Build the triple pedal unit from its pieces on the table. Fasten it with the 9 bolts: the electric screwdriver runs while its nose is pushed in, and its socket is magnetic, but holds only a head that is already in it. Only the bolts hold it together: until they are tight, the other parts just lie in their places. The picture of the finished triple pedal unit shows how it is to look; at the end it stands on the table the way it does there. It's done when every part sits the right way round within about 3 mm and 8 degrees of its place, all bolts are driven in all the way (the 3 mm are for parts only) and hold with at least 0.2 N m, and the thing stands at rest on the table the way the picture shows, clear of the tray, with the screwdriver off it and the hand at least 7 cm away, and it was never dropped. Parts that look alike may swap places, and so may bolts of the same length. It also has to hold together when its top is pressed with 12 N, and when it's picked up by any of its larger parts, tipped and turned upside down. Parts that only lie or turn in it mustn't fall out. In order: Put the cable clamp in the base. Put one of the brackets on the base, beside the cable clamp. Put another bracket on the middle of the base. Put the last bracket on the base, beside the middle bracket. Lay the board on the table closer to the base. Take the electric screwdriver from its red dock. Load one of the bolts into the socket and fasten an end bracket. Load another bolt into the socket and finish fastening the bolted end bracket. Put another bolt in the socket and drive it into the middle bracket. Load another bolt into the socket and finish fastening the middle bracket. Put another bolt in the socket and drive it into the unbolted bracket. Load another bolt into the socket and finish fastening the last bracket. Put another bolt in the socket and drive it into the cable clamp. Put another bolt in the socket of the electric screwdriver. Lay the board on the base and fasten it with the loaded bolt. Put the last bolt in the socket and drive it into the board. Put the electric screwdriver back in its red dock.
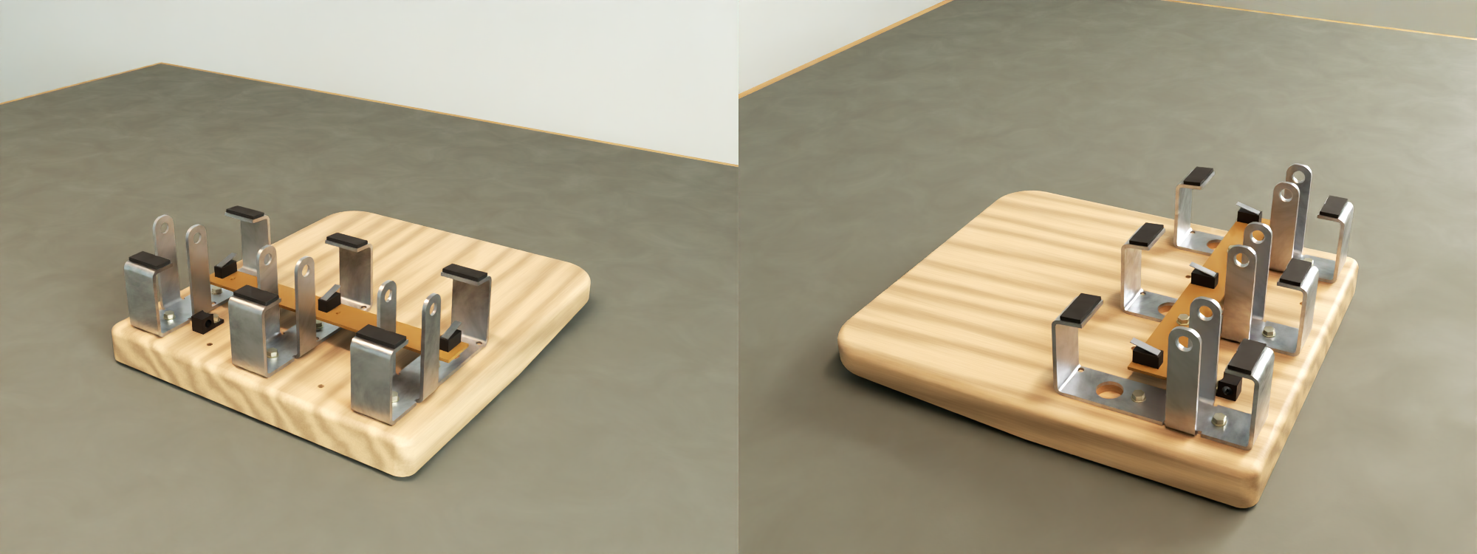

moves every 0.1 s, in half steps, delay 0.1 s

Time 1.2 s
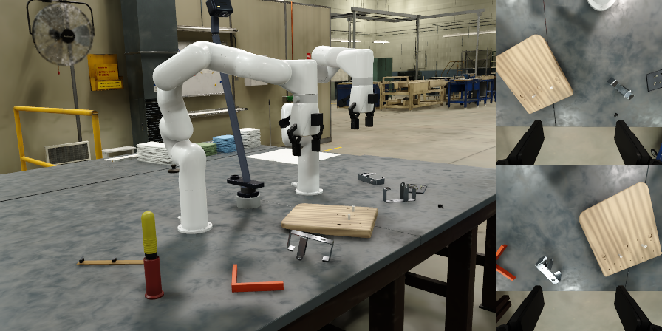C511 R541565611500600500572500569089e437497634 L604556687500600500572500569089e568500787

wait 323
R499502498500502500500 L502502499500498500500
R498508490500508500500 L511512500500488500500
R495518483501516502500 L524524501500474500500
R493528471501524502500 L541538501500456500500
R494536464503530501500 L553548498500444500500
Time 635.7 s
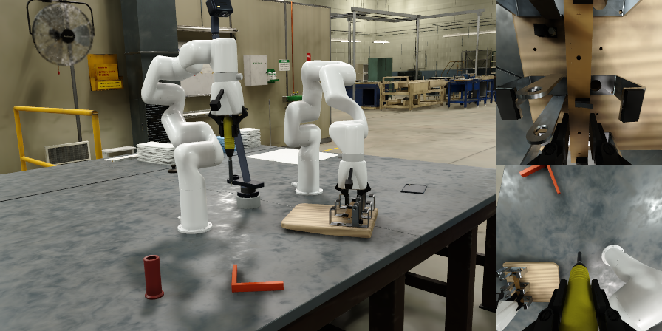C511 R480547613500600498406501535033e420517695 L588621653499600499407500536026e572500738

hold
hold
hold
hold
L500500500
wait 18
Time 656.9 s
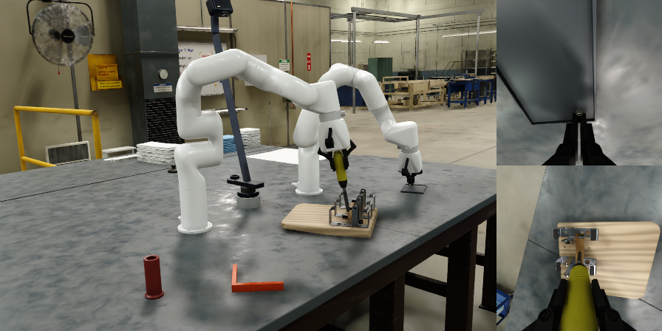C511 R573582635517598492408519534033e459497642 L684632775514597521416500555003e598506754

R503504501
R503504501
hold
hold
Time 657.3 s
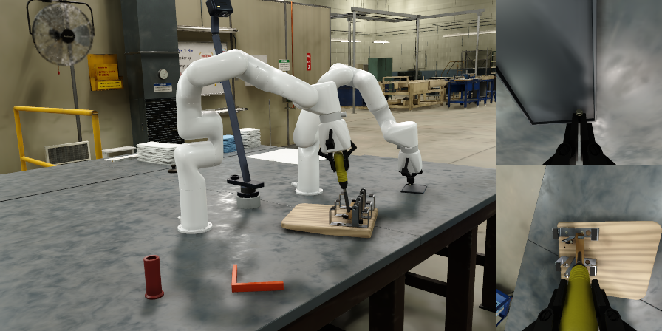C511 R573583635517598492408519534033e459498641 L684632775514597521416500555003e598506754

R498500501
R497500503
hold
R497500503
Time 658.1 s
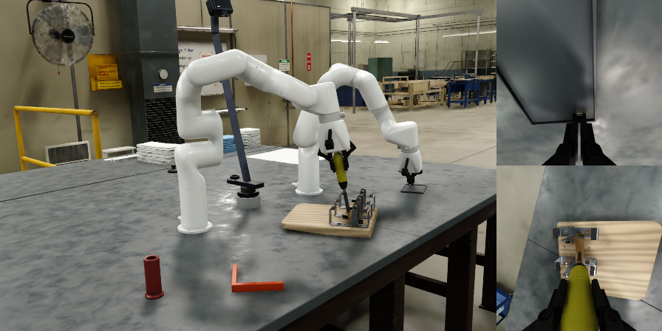C511 R573583636518598492408519534033e459497642 L684632775514597521416500555003e598506754

hold
hold
hold
hold
R500500500
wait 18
L500500500
R506500498501500504500 L499484498
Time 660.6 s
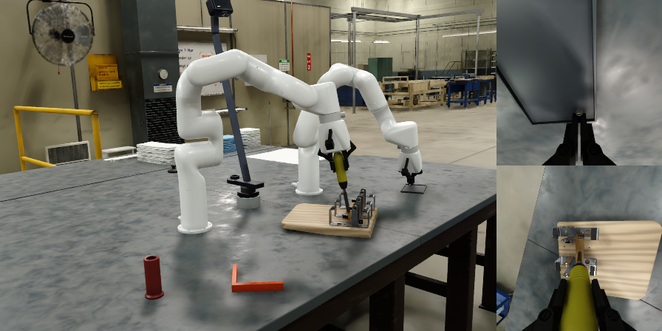C511 R573583636517598492408519534033e459498642 L684632775514597521416500555003e598506754

R511498496503500507500 L496468495
R514498492506500509500 L486456475496500501500
R514498492506500509500 L468460452491500506500
R515498494504500509500 L457470429488502509500
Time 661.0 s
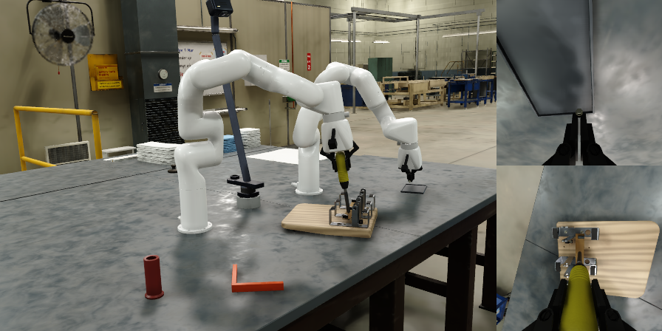C511 R575583635513599493407515535033e463499636 L682627773513597520416500555003e594503755

R516500496504500509500 L448482418487500510500
R515500494504500509500 L442488413486500512500
R513500495504500509500 L442484413485502510500
R513500495503500507500 L440484414485502510500
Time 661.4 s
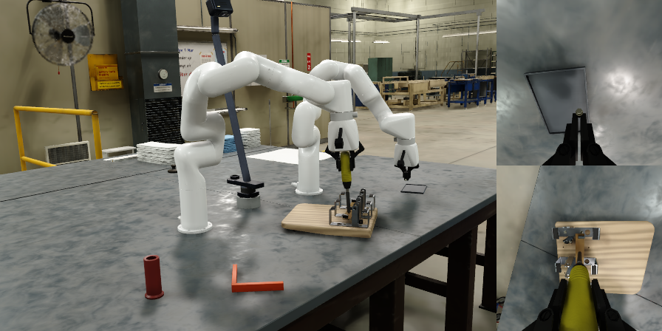C511 R578582634507600496407508535033e469503629 L673622758508599512416500555003e584499757

R513502495503500507500 L440486414485502510500
R509504496502500506500e520516479 L441486412484502513500
R504508499 L441488412484502513500
R499510498 L440486410486502512500
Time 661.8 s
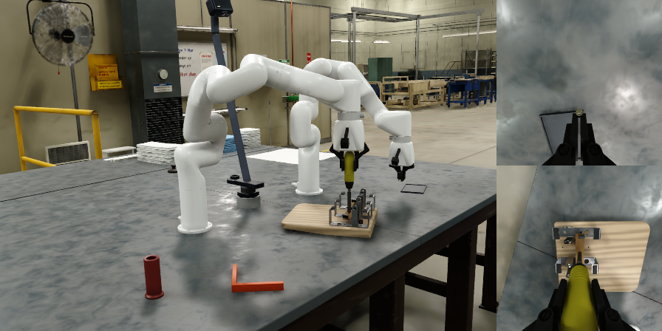C511 R580582633500600498406501535033e475506625 L659619738500600500417500556003e576497758

L444484413485500510500
R500510500 L445484412485500510500
R500512500 L442486413485502510500
R500512500 L442488413485502510500
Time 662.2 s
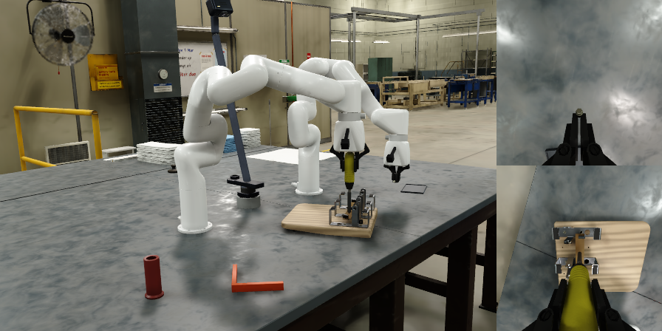C511 R581583633500600498406501535033e475507624 L647616719493599489418500557003e571496759

L445488416485502510500
R497512499 L442490413484502513500
L444488413485502510500
R497512499 L447488420487500510500
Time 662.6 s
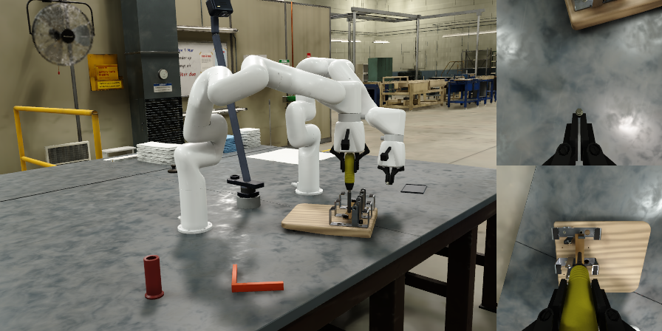C511 R581583633500600498406500535033e475507624 L635613700485596479419500558003e568496759

R500512500 L451488431488500509500
L465490449490500508500
R500512500 L478492466491502506500
R499514498 L490496485
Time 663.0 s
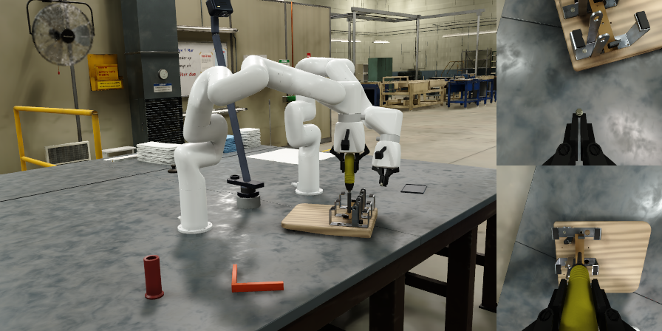C511 R581584633500600498406500535033e475507624 L625611686479593471419500559003e568496757

L498498494
L500500500
hold
R500514500
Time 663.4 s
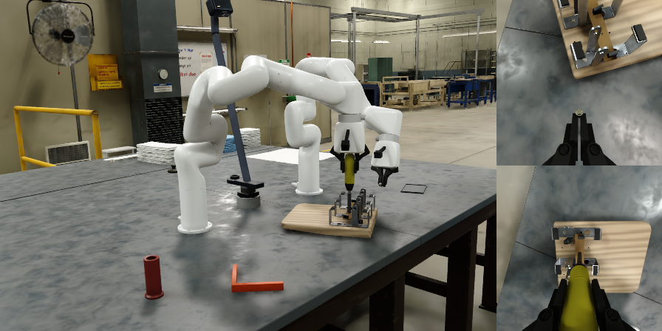C511 R581584633500600498406500535033e475507624 L624610683477592469419500559003e568496757

hold
hold
R497514499
hold
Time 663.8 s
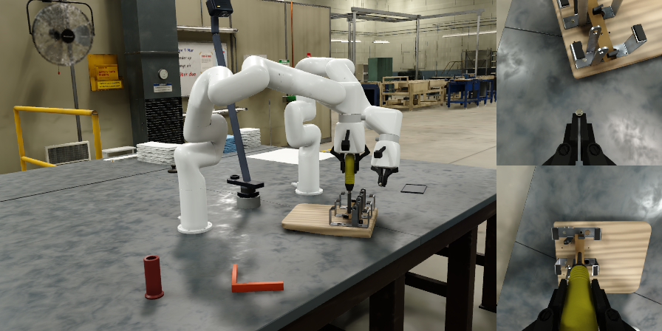C511 R581584633499600498406500535033e476507624 L624610684477592469419500559003e568496757

hold
hold
hold
hold
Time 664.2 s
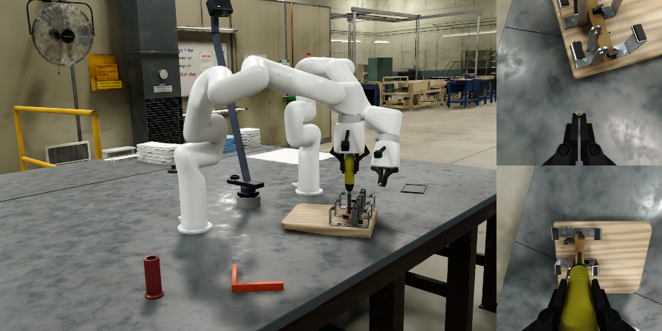C511 R581584633500600498406500535033e475507624 L624610684477592469419500559003e568496757

hold
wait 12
R500510500
R500506500
R500498500
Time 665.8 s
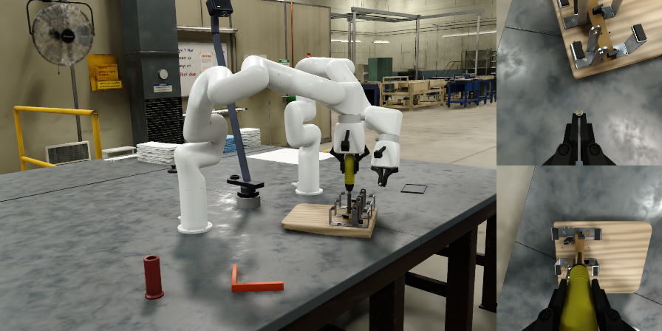C511 R581584633500600498406500535032e475507624 L624610684477592469419500559003e568496757

R500492500
R500486500
R498476501
R500460500
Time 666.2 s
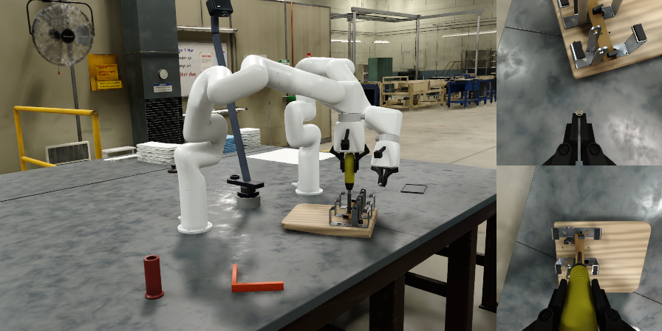C511 R580583632500600498406501535032e475507625 L624610684477592469419500559003e568496757

R503452501
R501456502
R503462501
R503472501
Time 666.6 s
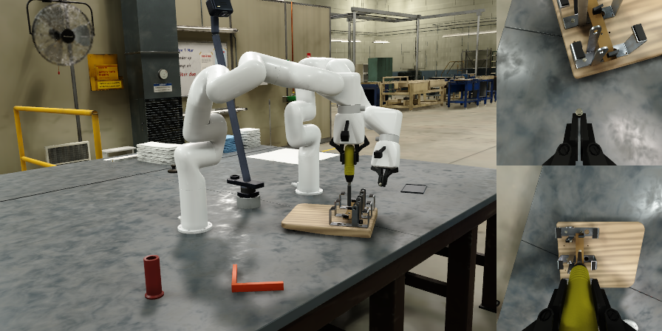C511 R580575632500600498406501535032e474506626 L624610684477592469419500559003e568496757

R500486500
hold
hold
hold
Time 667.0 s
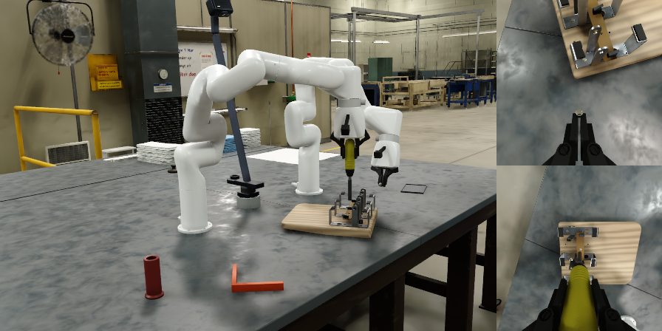C511 R581572633500600498406501535032e474506627 L624610684477592469419500559003e568496757

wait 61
R500496500
R500480500
R501462502502500499500
R504452511510502492500
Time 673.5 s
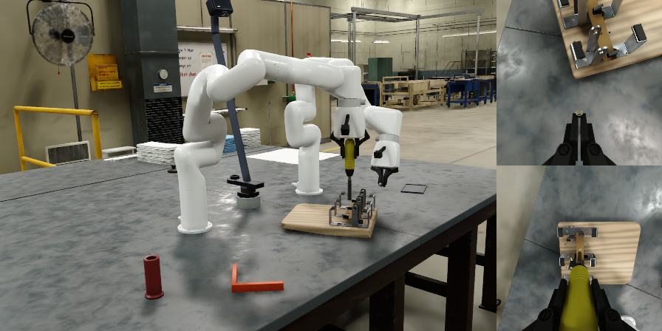C511 R581571633500600498406501535032e474505627 L624610684477592469419500559003e568496757

R508460525521504483500
R512482536533506474500e454480503
R517502547541508468500
R520518555542514466500
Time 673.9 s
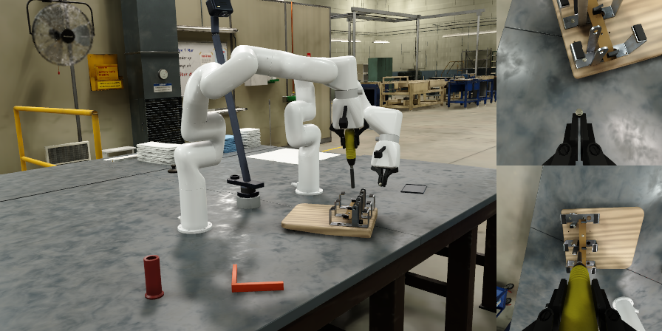C511 R582563637512599512408507538032e468503628 L624610684477592469419500559003e568496757

R525518561541520462500
R528524571537528464500
R531530572530536467500e479488539
R530536570518538475500
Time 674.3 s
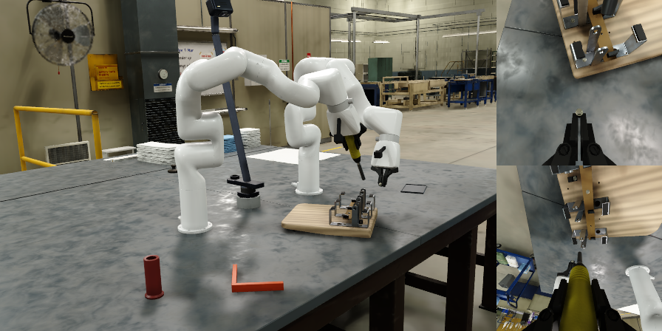C511 R587567651539585536417516553032e459499634 L624610684477592469419500559003e568496757

R531538561509536486500
R530532542505524491500
R524530527
R513518510
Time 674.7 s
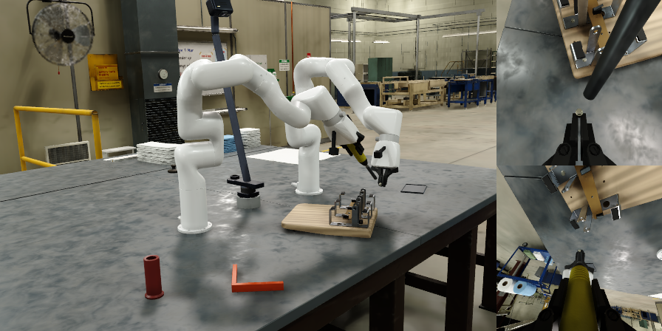C511 R593574663556576532433519572032e462499636 L624610683478592469419500559003e568496757

R504508505
hold
hold
R500500500
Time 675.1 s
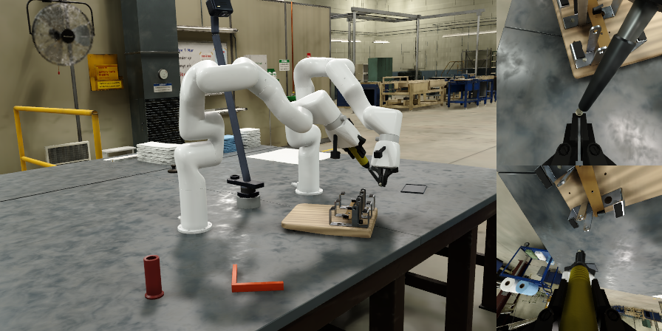C511 R595577665557576532434519573032e465500635 L624610684477592469419500559003e568496757

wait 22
L500498500
L497496499
L494492496
L491490495
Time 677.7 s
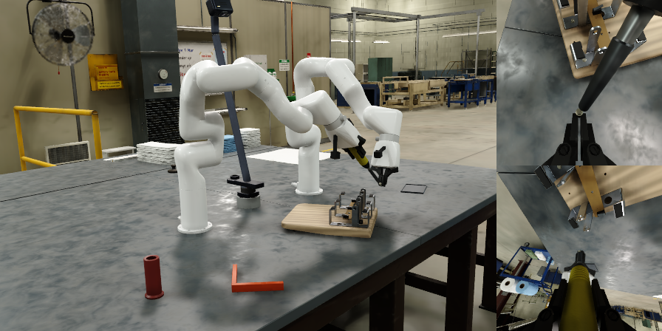C511 R595577665557576532434519573032e465500634 L623610683478592469419500559003e567496757

L494488496
L497490497
L497492499
L497496499
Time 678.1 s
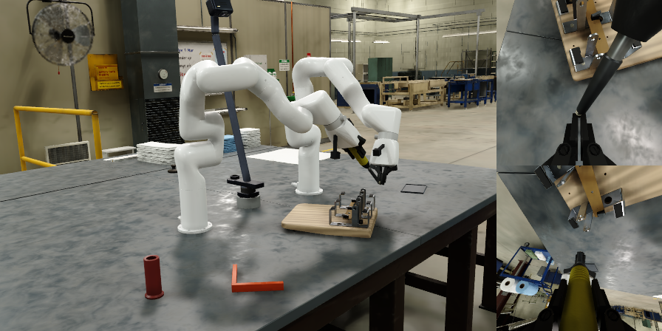C511 R595577665557576532434519573032e465500634 L622608683478592469419500559003e566496759

L497498499
L497498499
L498498501
L499498503
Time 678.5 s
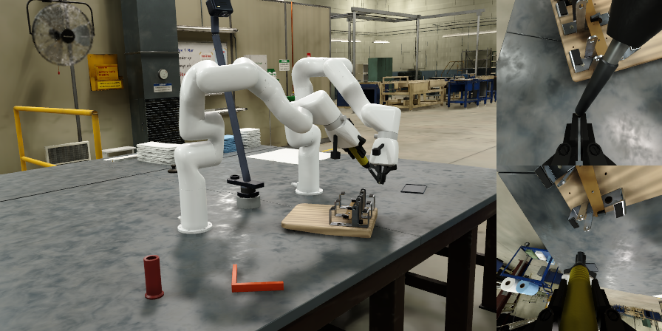C511 R595577665558575532434519573032e465500634 L622607683477592469419500559003e566496759

L497498503
L496500501
L496500501
R502498499500502500500 L499498503497504497500
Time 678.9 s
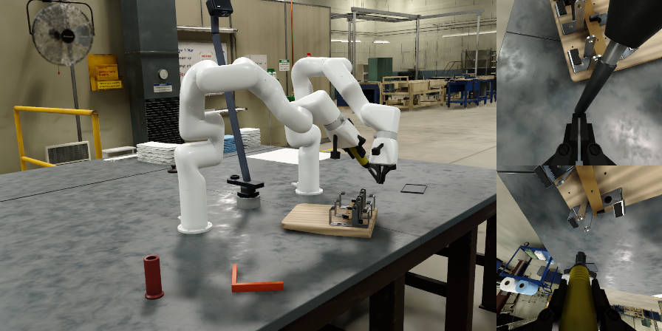C511 R595577665557575532434519573032e465500634 L621607683478592469419500559003e565496759

R502498499 L501496502493510492500
L501496497490514487500
L500498496487518484500
L502498495484520483500
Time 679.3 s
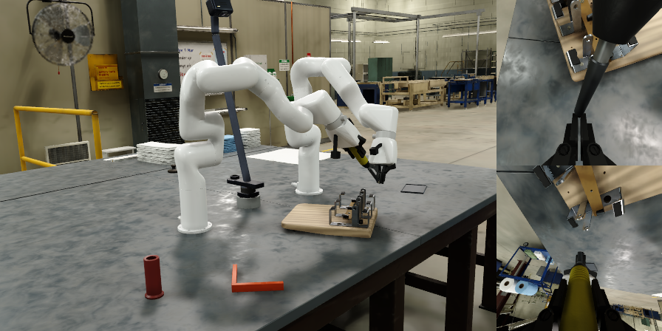C511 R595576665557576533434518573032e465500634 L621607683481592466423507563003e564496761

R500500500 L503498497488516486500
L501498497494508491500
hold
hold
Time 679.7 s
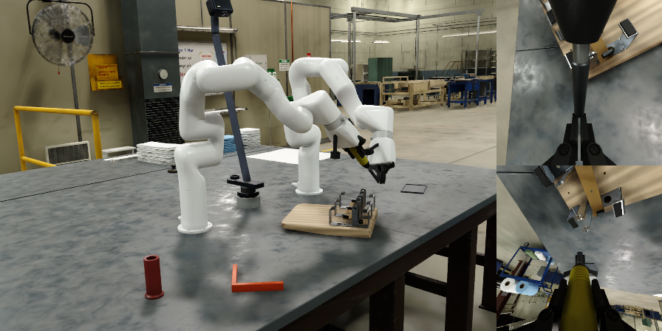C511 R595577665557576532434519573032e465500634 L622607682486591461431520570003e562496763

L500498500
hold
hold
hold
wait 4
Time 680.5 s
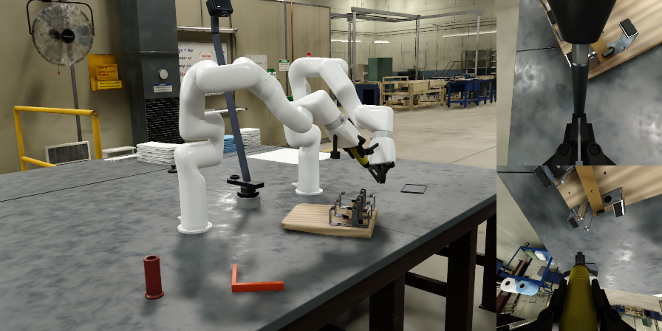C511 R595577665557575532434519573032e465500634 L622606682487591461431520570003e562496763

hold
hold
hold
hold
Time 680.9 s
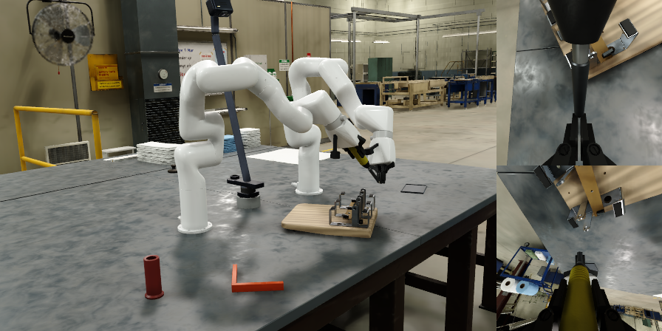C511 R595577665557576532434519573032e465500635 L622607682487591461431520570003e562496763

hold
hold
hold
hold
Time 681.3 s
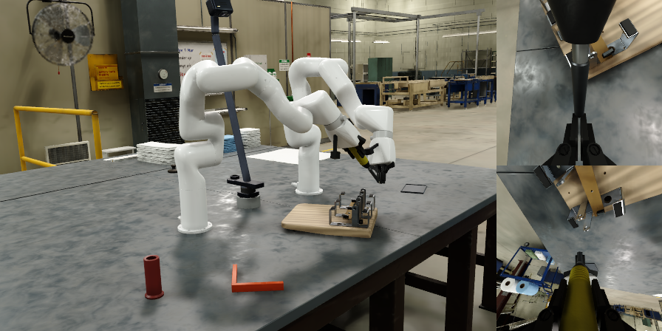C511 R595577665557575532434519573032e465500634 L622607682487591461431520570003e562496763

hold
hold
hold
hold
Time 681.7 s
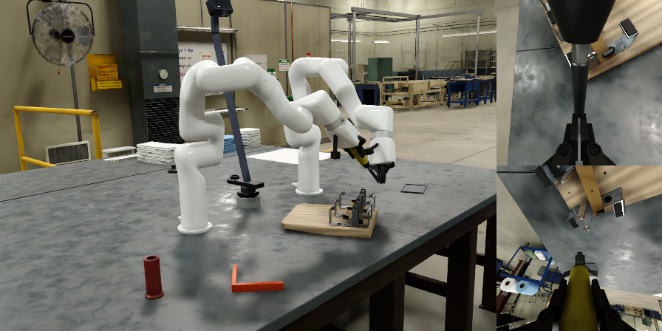C511 R595577665557575532434519573032e465500634 L622607682487591461431520570003e562496763

L500500500498500501514
L500500500498500501505
hold
hold
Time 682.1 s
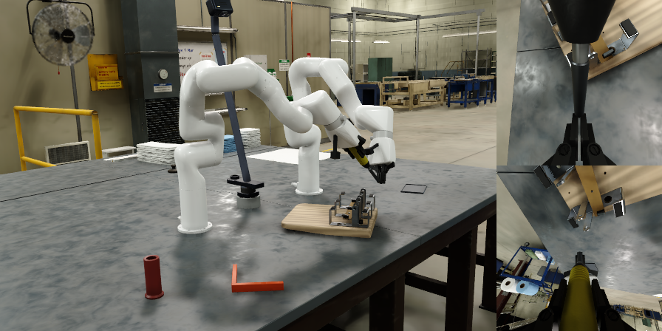C511 R595577665557575532434519573032e465500634 L622607682486591460431520570005e562496763

L503500501
L507504506
L515510511
L521516515
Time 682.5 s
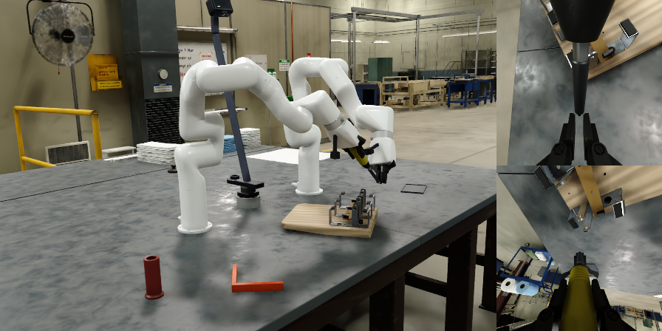C511 R595577665557576531435519573032e465500635 L622607682486591460431520570011e562496763

L524518516
L521516515
L516512513
L507506508
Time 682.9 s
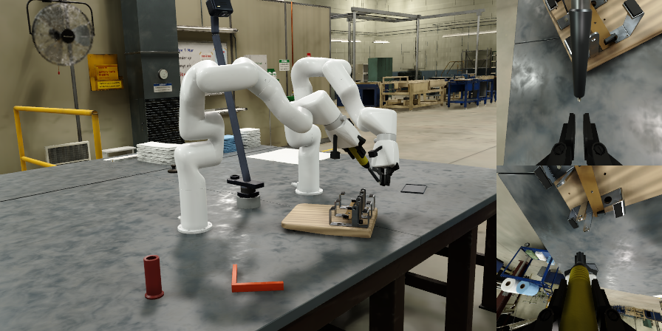C511 R595577665557576531435519573032e465500635 L627610686486591460431520570011e565496760

hold
hold
hold
L500500500
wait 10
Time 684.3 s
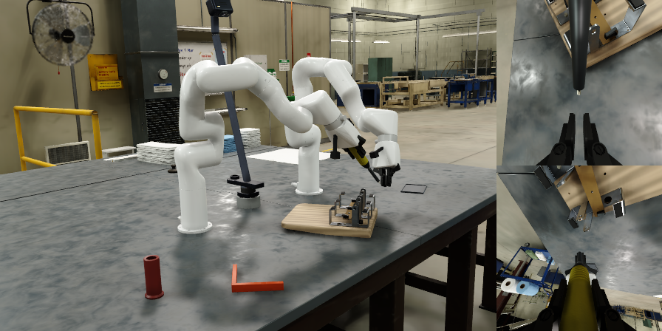C511 R595577665557576532435519573032e465500635 L628611687486591460431520570011e566496760

hold
hold
hold
hold
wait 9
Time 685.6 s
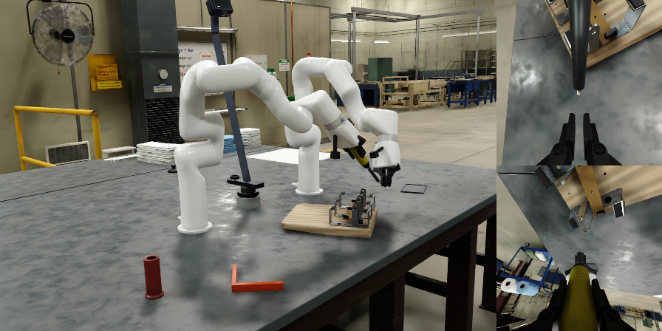C511 R595577665557576532435519573032e465500635 L628611687486591460431520570011e566496760

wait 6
R500496500
R491484495498500501500 L501492504
R482468492493498505500 L505484507502500499500
R477448496480496514500 L511476511504500499500
R473432498466494522500 L513474512507502497500
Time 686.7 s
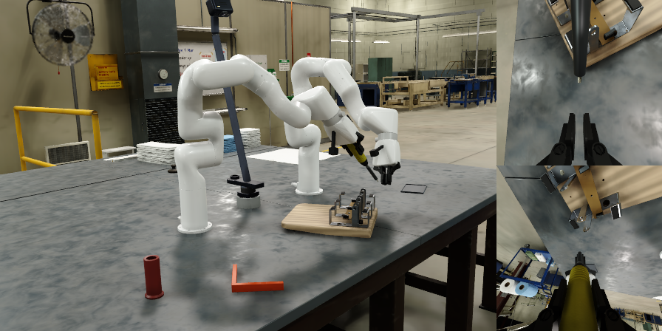C511 R593573664555578529433520572032e462499638 L629609688487591461431520570011e565496761

R469422497455490529500 L522474517513502495500
R462428491452488532500 L530476522521502494500
R459440488451482528500 L536478526525502492500
R455464490454476525500 L536478525525502492500
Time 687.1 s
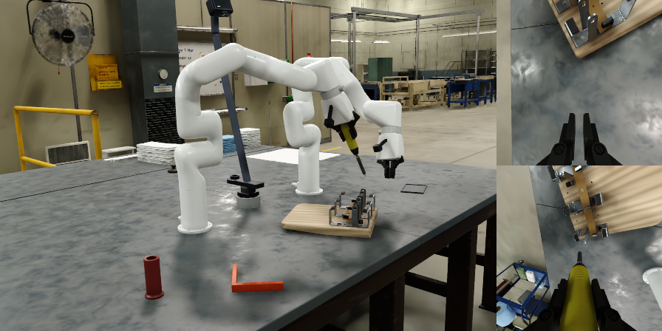C511 R586558663536593505424527559032e458497647 L634603692490595472433514573011e563496762

R453508491464472519500 L538478526526502490500
R459548495476470510500 L538478526526504490500
R476578494487478505500 L532484520523504493500
R497576493 L526488517517502495500
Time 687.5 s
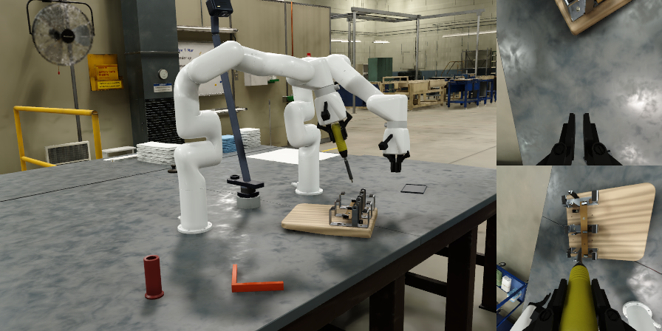C511 R577563662527596489411529535032e456497651 L642599697496599489435506576011e564496761

R504568494 L520490513515502494500
R507556501 L520490512512500493500
R507536501 L511494506
R504526499
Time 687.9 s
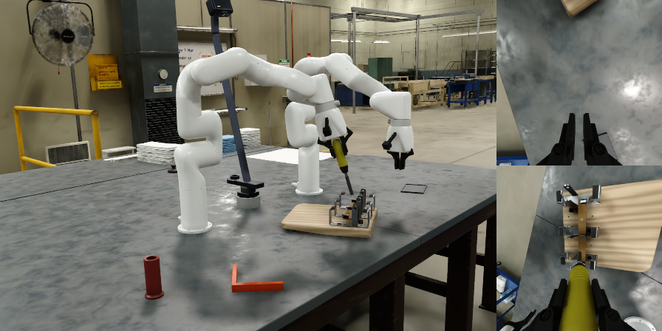C511 R578576661526596488410529533032e459497646 L646597700500600499436501577011e566496759

R504514500
R501514497
R503508497e509504484
hold
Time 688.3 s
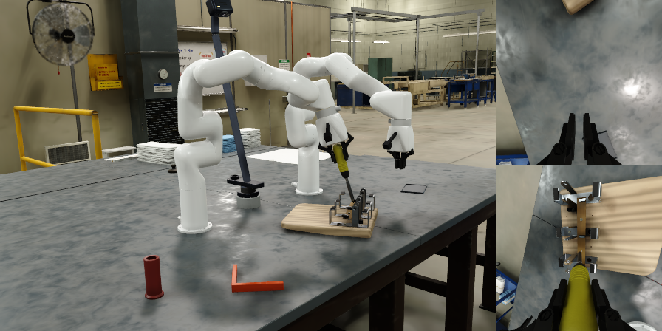C511 R578580660527596488410529533032e461498643 L646597700500600499436501577011e566496759

hold
R501496502
hold
hold
hold
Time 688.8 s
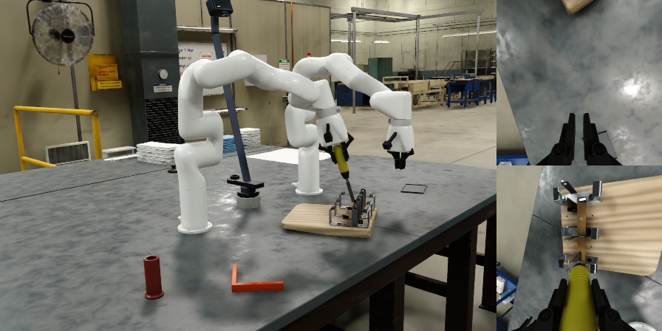C511 R578580660527596488410529533032e462498641 L646597700500600499436501577011e566496759

hold
hold
hold
hold
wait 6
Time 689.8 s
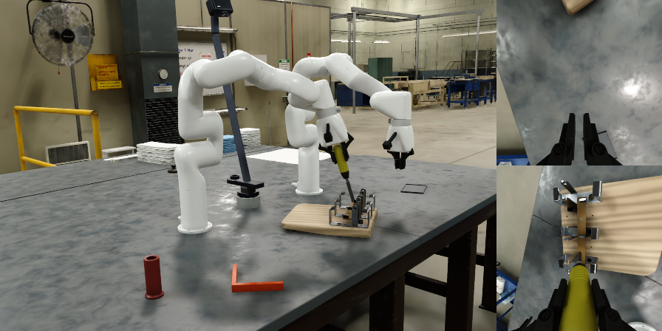C511 R578580660527596488410529533032e462498641 L646597700500600499436501577011e566496759

hold
hold
hold
hold
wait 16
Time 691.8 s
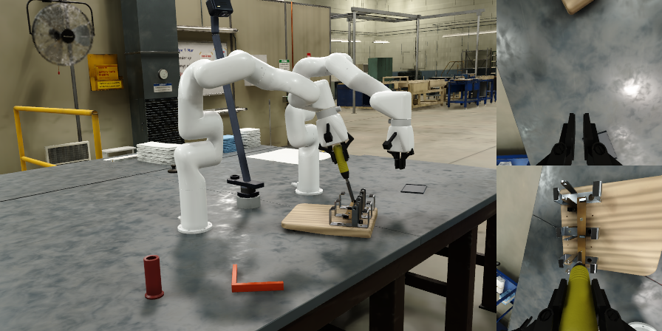C511 R578580660527596488410529533032e462498641 L646597700500600499436501577011e566496759

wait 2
R500500500
R497504499
R497508499
R497506499
R500504500
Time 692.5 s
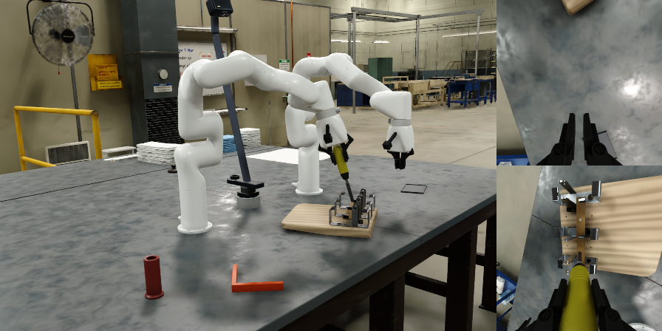C511 R578581660527596488410529533032e462498641 L646597700500600499436501577011e566496759

R500502500
R500502500
hold
R498500501
